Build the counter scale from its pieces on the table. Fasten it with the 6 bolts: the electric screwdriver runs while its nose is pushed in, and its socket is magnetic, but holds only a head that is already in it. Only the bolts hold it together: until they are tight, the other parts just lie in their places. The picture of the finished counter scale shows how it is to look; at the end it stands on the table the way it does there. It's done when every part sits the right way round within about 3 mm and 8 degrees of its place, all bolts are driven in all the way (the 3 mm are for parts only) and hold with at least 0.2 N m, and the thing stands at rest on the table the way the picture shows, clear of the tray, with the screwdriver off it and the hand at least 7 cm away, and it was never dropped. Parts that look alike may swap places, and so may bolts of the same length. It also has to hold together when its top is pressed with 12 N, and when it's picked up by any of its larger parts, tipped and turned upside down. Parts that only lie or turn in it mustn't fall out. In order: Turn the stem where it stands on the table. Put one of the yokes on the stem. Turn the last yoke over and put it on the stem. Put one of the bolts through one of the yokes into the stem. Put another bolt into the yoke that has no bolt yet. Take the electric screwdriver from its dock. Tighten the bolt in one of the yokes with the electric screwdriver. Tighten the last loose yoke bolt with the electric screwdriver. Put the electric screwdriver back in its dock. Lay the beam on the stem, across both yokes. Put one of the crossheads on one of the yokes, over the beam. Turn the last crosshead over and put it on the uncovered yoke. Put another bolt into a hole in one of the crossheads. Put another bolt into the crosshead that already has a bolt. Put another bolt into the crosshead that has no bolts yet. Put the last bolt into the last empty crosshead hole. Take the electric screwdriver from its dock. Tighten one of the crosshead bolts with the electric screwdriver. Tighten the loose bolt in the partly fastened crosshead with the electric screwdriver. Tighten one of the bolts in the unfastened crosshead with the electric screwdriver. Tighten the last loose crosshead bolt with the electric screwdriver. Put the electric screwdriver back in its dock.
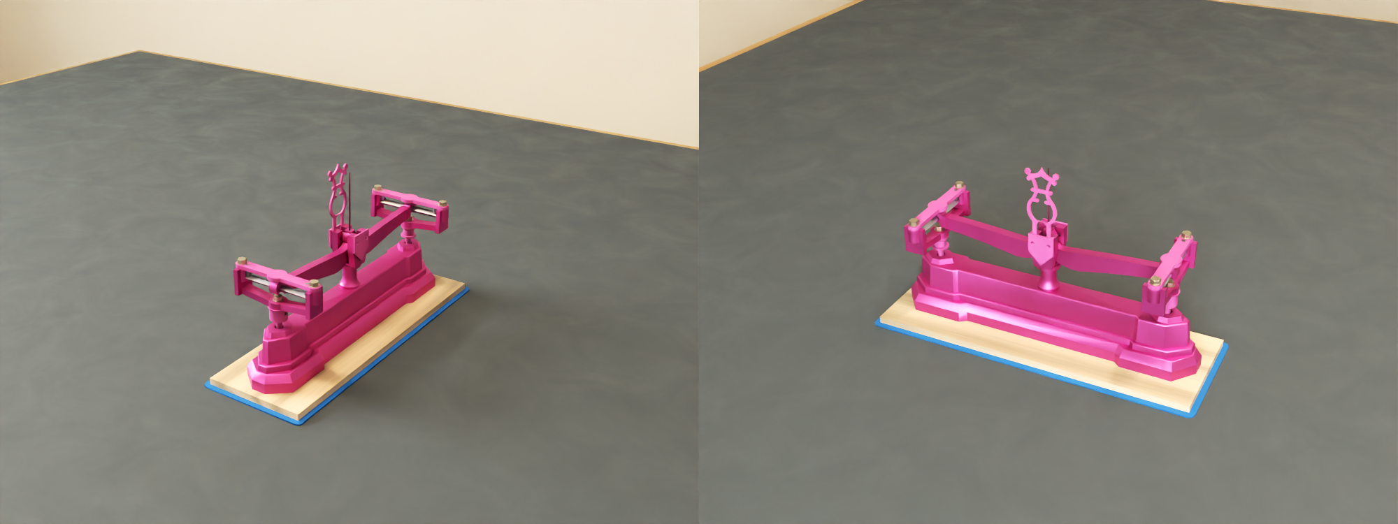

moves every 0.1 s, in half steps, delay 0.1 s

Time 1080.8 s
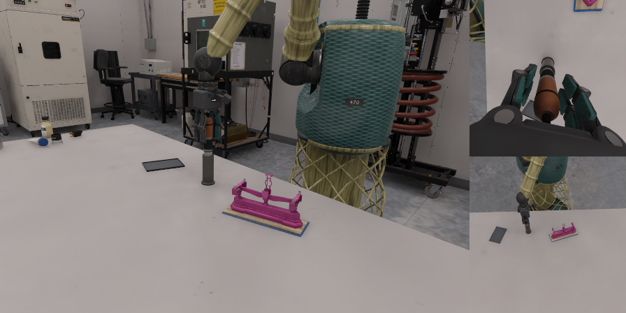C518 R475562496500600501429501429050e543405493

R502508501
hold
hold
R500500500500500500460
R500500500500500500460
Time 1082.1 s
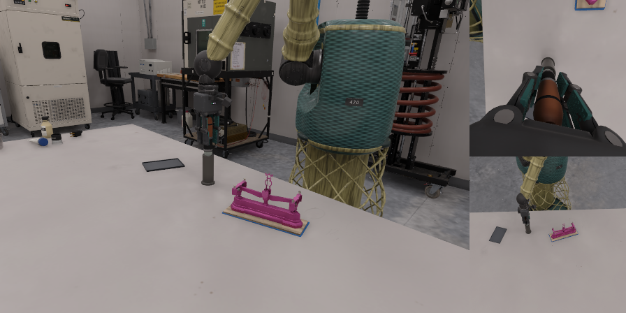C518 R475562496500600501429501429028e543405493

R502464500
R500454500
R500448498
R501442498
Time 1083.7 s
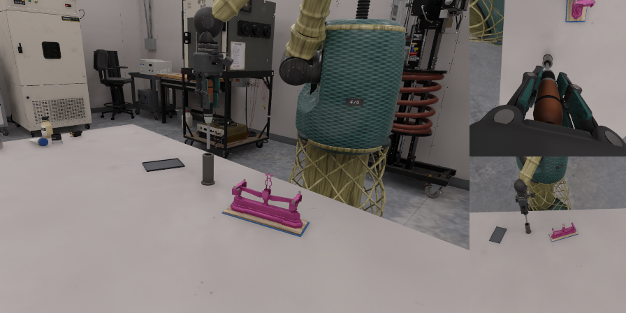C518 R475534496500600501429501429028e566397504

hold
hold
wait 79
R505498495e502496508
R513498486e503492512
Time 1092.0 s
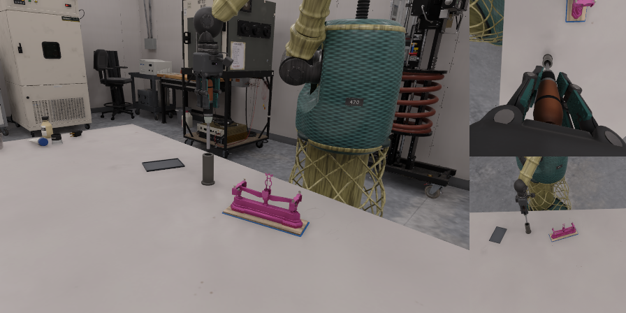C518 R476534496500600501429501429028e566396504

R524498471498502500500e515494509
R536498456e517490518
R547500441500502502500e512484532
R553498431500502502500e513486528
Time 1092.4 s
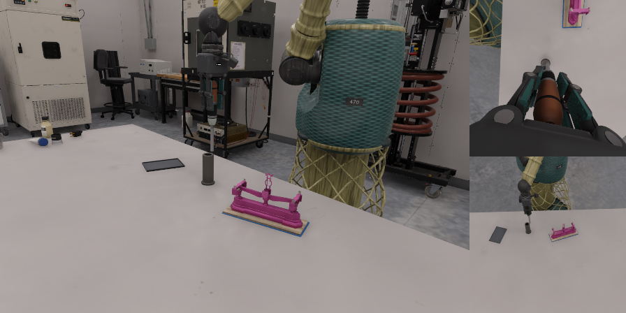C518 R482534488500600501428500430028e569394508

R558500428500502500500e514488521
R560504427500504502500e505488521
R560504427499504502500e506492517
R558504429499502502500e501494514
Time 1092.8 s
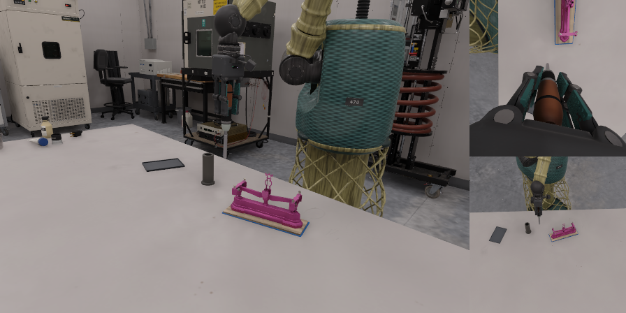C518 R494535472497600502427499432028e572393511

R554506435498500500500e497498505
R547510443497496497500
R536514456497494495500
R523516469497494495500
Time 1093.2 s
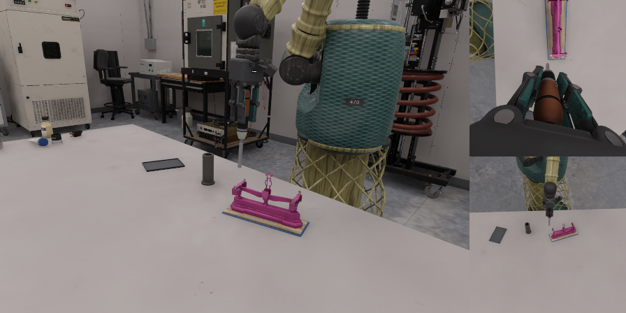C518 R506537458497600501428499431028e573394510

R511512485
R503508495
hold
hold
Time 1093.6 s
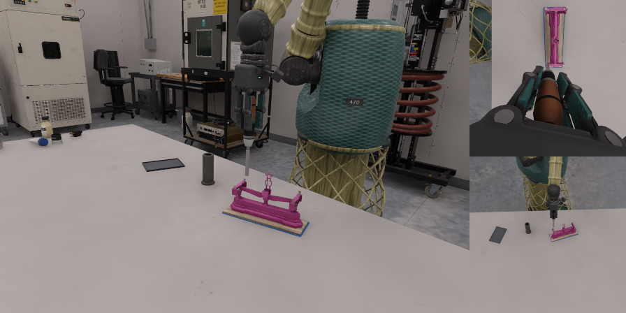C518 R508540455499600500429499430028e571395508

hold
hold
R500498500
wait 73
R498500500
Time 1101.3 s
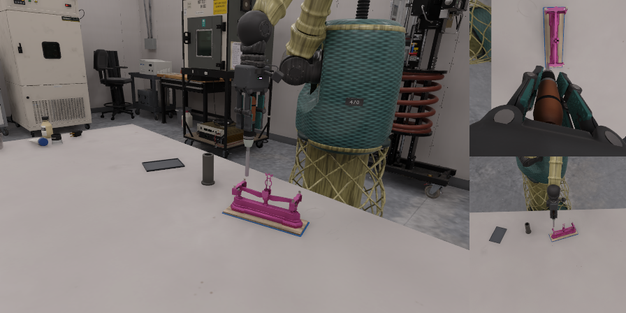C518 R508540455499600500429499430028e571395508

R497502503
R497504503e485498500
R494506501
R494506501
